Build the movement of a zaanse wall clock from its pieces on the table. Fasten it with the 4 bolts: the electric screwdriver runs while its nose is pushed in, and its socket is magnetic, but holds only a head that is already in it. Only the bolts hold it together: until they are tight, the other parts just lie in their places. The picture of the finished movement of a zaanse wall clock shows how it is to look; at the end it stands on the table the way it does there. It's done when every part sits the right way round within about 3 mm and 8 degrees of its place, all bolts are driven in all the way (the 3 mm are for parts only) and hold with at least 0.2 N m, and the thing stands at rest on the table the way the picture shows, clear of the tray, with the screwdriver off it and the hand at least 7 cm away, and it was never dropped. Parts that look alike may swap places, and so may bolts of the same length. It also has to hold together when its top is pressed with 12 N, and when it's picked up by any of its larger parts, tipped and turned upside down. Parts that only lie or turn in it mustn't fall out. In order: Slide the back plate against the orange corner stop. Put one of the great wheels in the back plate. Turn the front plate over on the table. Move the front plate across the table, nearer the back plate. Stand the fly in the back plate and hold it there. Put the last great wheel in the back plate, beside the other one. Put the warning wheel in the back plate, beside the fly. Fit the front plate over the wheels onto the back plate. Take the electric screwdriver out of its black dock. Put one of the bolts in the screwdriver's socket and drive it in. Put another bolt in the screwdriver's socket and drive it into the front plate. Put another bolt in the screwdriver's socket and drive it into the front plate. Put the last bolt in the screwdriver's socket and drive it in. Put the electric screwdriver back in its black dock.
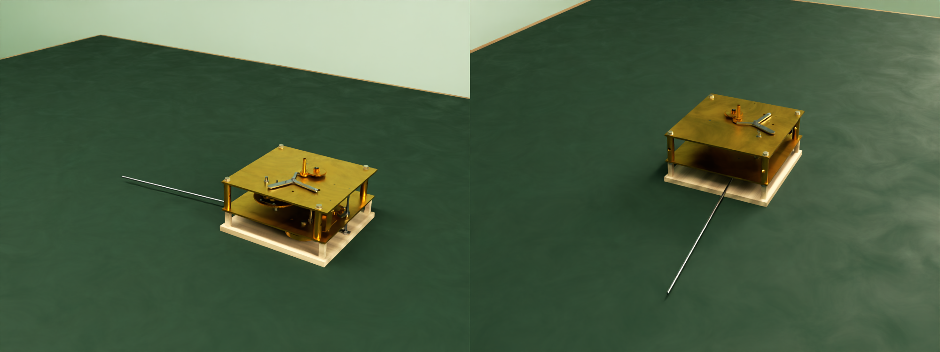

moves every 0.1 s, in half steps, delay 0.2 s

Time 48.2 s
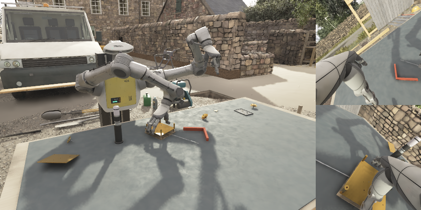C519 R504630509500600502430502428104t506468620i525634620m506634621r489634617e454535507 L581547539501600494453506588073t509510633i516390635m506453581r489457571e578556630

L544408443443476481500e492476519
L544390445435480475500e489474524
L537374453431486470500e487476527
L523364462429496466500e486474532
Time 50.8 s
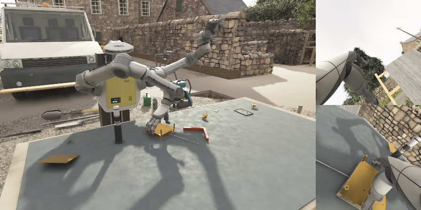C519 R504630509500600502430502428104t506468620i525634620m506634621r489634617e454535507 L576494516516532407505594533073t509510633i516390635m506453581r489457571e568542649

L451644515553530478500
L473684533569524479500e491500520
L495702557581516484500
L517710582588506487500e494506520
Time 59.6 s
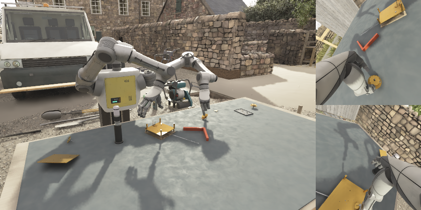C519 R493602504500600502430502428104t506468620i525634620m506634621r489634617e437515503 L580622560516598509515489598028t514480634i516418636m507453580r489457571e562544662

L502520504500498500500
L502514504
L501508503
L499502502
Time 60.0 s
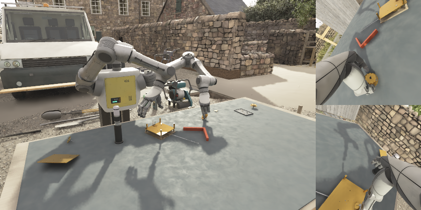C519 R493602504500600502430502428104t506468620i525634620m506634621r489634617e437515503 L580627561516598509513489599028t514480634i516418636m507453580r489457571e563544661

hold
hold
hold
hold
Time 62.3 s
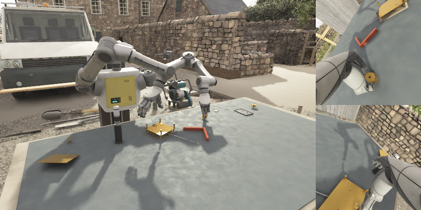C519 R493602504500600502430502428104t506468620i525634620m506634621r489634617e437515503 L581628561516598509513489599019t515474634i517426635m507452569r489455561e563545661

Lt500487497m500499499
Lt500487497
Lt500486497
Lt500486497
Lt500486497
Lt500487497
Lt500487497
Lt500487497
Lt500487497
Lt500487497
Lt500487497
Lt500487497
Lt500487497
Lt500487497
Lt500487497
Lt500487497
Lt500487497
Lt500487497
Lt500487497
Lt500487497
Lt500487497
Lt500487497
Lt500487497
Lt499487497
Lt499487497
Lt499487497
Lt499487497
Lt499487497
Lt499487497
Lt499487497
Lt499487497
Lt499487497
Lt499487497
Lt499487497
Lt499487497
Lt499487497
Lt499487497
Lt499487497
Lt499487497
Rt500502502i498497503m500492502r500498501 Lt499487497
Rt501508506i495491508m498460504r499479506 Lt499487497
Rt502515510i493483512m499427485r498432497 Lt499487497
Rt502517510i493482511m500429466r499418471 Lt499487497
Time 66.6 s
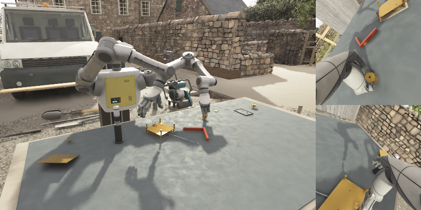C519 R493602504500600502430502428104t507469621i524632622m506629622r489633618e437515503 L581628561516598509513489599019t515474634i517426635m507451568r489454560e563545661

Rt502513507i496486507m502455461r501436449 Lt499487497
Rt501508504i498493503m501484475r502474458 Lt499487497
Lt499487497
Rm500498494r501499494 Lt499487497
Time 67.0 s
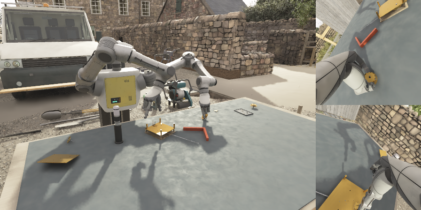C519 R493601504500600502430502428078t508488632i517614634m506550589r488545583e437515503 L581628561516598509513489599019t515474634i517426635m507451568r489454560e563545661

Lt499487497
Rr500500499 Lt499487497
Lt499487497
Lt499487497
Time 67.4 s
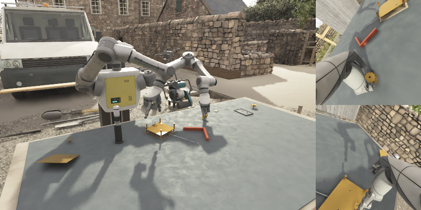C519 R493601504500600502430502428074t509490633i516612634m506547581r489543572e437515503 L581628561516598509513489599019t515474634i517426635m507451568r489454560e563545661

Lt499487497
Lt499487497
Lt499487497
Lt499487497
Lt499487497
Lt499487497
Lt499487497
Lt499487497
Lt499487497
Lt499487497
Lt498487497
Lt498487497
Lt498487497
Lt498487497
Lt498487497
Lt498487497
Lt498487497
Lt498487497i501515496
Lt498487497
Lt498487497
Lt498487497
Lt498487497
Lt498487497
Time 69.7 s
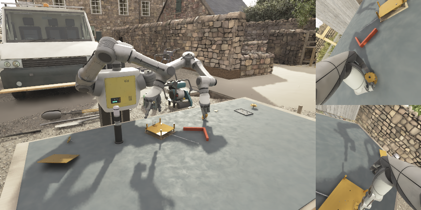C519 R493601504500600502430502428074t509490633i516612634m506547581r489543572e437515503 L581628561516598509513489599019t515474634i516426635m507451568r489454560e563545661

Lt498487497
Lt498487497
Lt498487497i503515496
Lt498487497
Lt497487497
Lt497487497
Lt497487497i501514496
Lt497487497
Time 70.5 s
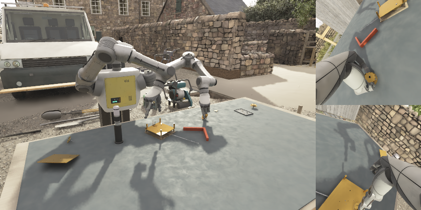C519 R493602504500600502430502428074t509490633i516612634m506547581r489543572e437515503 L581628561516598509513489599019t515474634i517426635m507451568r489454560e563545661

Lt497487497
Lt498487497
Lt497487497
Rt500502501i500498501 Lt497487497
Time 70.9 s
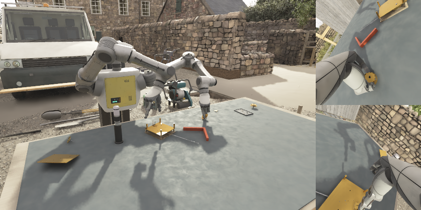C519 R493601504500600502430502428074t509490633i516612634m506547581r489543572e437515503 L581628561516598509513489599019t515474634i517426635m507451568r489454560e563545661

R497498501500504500500t500505501i500497501m500500499 L499488502t497487497
R498498499500508500500t500512503i500490503m500500498r500500498 L497476501t497487497
R501500496500514500500t500527503i500476504m500500496r500500497 L491456496499504502500t497487497
R502500494499520502500t501531502i501471503r500500497 L481442489499508504500t497487497
R503502492501526503500t501538496i502463499m500500497r500500497 L459448475502516511500t497487497
R504502491501528503500t500528494i502472497m500500497r500500497 L437460457502524518500t497487497
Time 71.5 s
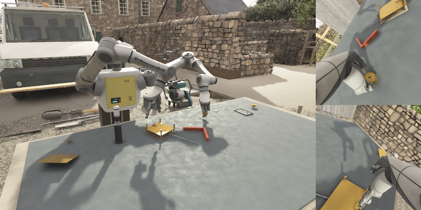C519 R493601503500600502426502432055t510502636i516601637m506547579r489544570e437516503 L580624561515598508514490599019t515474634i517426635m507451568r489454560e562544662

R503504488499528502500t499496499i498504499m500500502r500500503 L427468451503528521500t497487497
R502502489499528502500t500498500i499501498m500499504 L424470448504528522500t497487497
R503502492499530502500t499493501i498505499m500500505 L422472447504530522500t497487497
R504504491499530502500t500502499i499496498e520516509 L420474443504530522500t497487497
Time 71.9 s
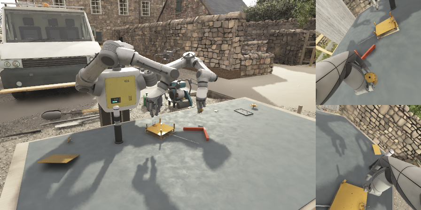C519 R494602501498600502414500448004t516536633i518567637m506547575r489543567e441520503 L569615553506600508530491595019t515474634i517426635m507451568r489454560e565544657

R504504491501528503500t499497500i499503500 L420478443504530522500t497487497
R503500492501528503500t500499500i500501500 L422482445507530522500t497487497e531508408
R503502492499528502500t499496500i500504500 L422484445510530521500t497487497
R502502489499528502500t500499500i500501500 L423486443510530521500t496487497
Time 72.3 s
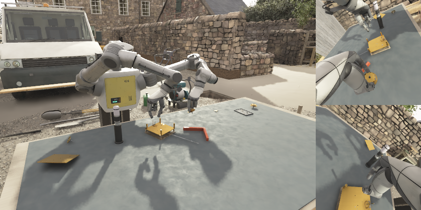C519 R494603500497600503405498468013t515530634i516571635m507547580r489544571e444523504 L551610542492599512551494586019t515474634i517426635m507451568r489454560e573547642

R503502488499528502500t500496500i500504500 L423490443510530521500t496487497
R503502488499530502500t500499500i500501500 L423494443511530519500t496487497
R502504489499530502500 L420498443512530518500t496486497
R502504489501530503500t501503500i500497500 L420502443513530516500t496486497
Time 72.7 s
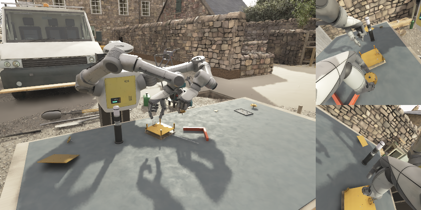C519 R495603498496600503401496489017t515527634i517574636m507547580r489544571e446528503 L534607530481596522570497572019t515474634i517426635m507451568r489454560e578549620

R505504489501530503500t500504499i500496499 L422506447513528516500t496486497
R503504488501532503500t501515496i501485496m500500497r500500498 L430510453512524515500t496486497
R503504488501536503500t503528491i504473490m500500496r500500497e512532493 L448518467509518511500t496486497
R503506488501538503500t503530489i505472489r500500497e513528499 L466524479506512506500t496486497
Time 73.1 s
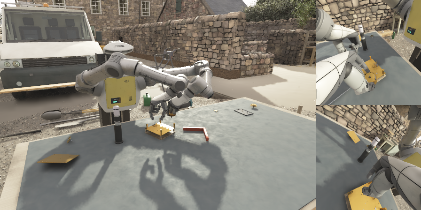C519 R497605496494600504401494511016t515528634i517573636m507547580r489544571e448534501 L517608519476590537584501554019t515474634i517426635m507451568r489454560e577554594

R506506487501540503500t503528487i505475487m500500497r500500497e515524503 L482530490502506504500t496486497
R505508486502542501500t502523489i501479489m500500497r500500497e512524503 L491534499t496486497
R506508485502544501500t502522489i497482490m500500497r500500497e511526502 L497526501t496486497
R505510482503546502500t502523488i502478488m500500497r500501497e509532497 L497516501498500499500t496486497
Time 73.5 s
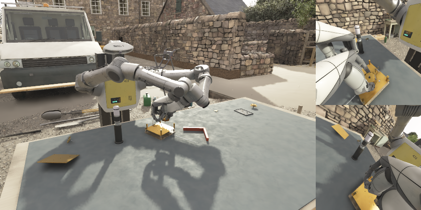C519 R498606494493600507408491538000t518547629i526554630m507547576r489544568e450539500 L509613514474586544589503545020t514474634i517426635m507451568r489454560e575560581

R506508480503550502500t502525488i504477488m500500497r500501497 L497504501t496486497
R503512481503552502500t503528485i505475485m500500497r500501497 Lt496486497
R503514481504552501500t503529484i505474484m500500497r500501497e481554460 Lt496486497
R505514482504552501500t503530483m500500497e474556456 Lt496486497
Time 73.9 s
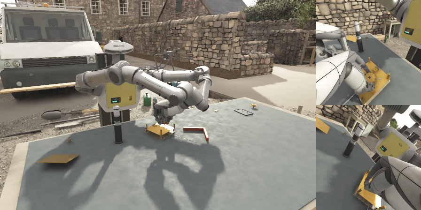C519 R501608491494599511427488567000t518545630i519555631m507547572r489545564e451544499 L509617514474586543589504545020t514474634i517426635m507451568r489454560e575562581

R505512482504554501500t503530483m500501498r500501498e468554454 Lt496486496
R505512482504554501500t503529484m500501498r500501499 Lt496486496
R505514482504554501500t503527486i505475486m500501499 Lt495486497
R504514483504554498500t502523489i504478489m500501499 L499496502t495486497
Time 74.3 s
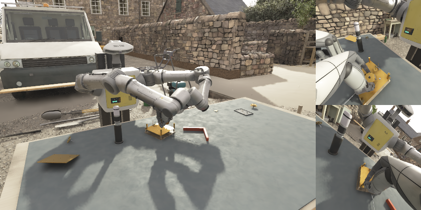C519 R503611488497599515458485590000t518546631i519555631m507547569r489546561e445552490 L509617514474586543589504545020t514474634i517426635m507451568r489454560e575562581

R504514483504554498500t498490503i498509504m500499512r500497511 Lt495486497
R505514482504554498500 Lt495486497
R505516482505554496500 Lt495486497
R503516481505556496500 Lt495486497
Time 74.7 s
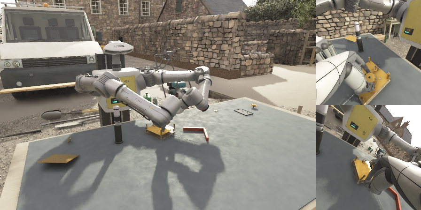C519 R507614484503598518497482598000t518545632i518556633m507548570r489545562e436554483 L509617514474586543589504545020t514474634i517426635m507451568r489454560e575562581

R502516479503554495500m500500501 Lt495486497
R502516482503554495500 Lt495486497
R504516483503554495500 Lt495486496
R506516485503554495500 Lt495486496
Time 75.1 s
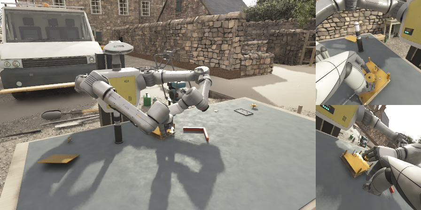C519 R510618480511598519535478591003t516536634i517564636m507547580r489543571e424552475 L509617514474586543589504545020t514474634i517426635m507451568r489454560e575562582

R505516486503550495500 Lt495486496
R503514488503544495500e457498485 Lt495486497
R501508491501532496500 Lt495486497
R501504496499520497500 Lt495486497
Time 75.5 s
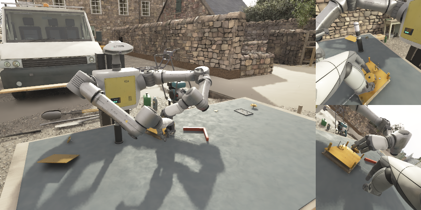C519 R513622475519597516567475570003t516536634i517564636m507547580r489543571e411551471 L509617514474586543589504545020t515474634i517426635m507451568r489454560e575562582

R498500499499510497500 Lt495486497i502514497
Lt495486497
Lt495486497
Lt495486496
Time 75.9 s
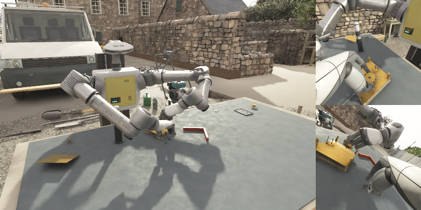C519 R514623473523596513577473558003t516536634i517564636m507547580r489543571e406549469 L509617514474586543589504545020t514474634i517426635m507451568r489454560e575562582

Lt495485496
Lt495485496
Lt495486496
Lt495486496
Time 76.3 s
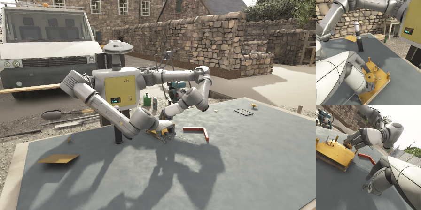C519 R514623473524596513577473558003t516536634i517564636m507547580r489543571e406550469 L509617514474586543589504545019t515474634i517427635m507451568r489454560e575562581

Lt495486496
Lt495486497
Lt495486497
Lt495486497
Lt495486497
Lt495486496
Lt495486496
Lt495486496
Lt495486497
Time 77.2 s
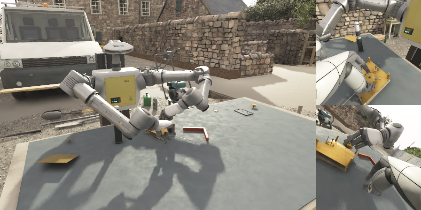C519 R514623473524596513577473558003t516536634i517564636m507547580r489543571e406550469 L509617514474586543589504545019t514475634i517427635m507451568r489454560e575562581

Lt495486497
Lt495486497
Lt495486497
Lt495486497
Lt495486497
Lt495486496
Lt495486496
Lt495486496
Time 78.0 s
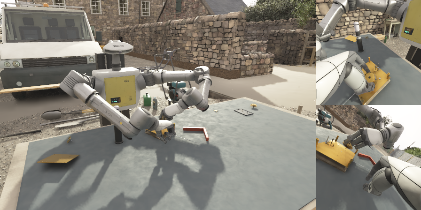C519 R514623473524596513577473558003t516536634i517564636m507547580r489543571e406550469 L509617514474586543589504545020t514475634i517427635m507451568r489454560e575562581

Lt495486497
Lt495486497
Lt495486497
Lt495486497
Lt495486497
Lt495486497
Lt495486496
Lt495486496
